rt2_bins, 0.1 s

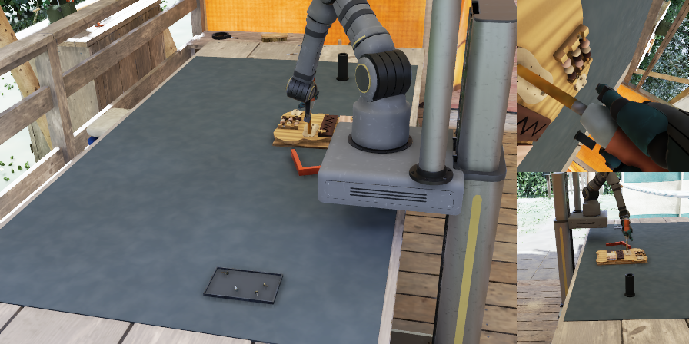R 274 -414 131, -57 -71 -40, 79 -60 -7, 0, tips 57 79 66, 17 26 67, 4 21 56. Base. Camera -45 1407 831, 25 -85 -46, -97 -26 -4

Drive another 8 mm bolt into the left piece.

0 129 128 129 128 128 128 255 128 128 128 128 128 128 128 128 128 128 128 128
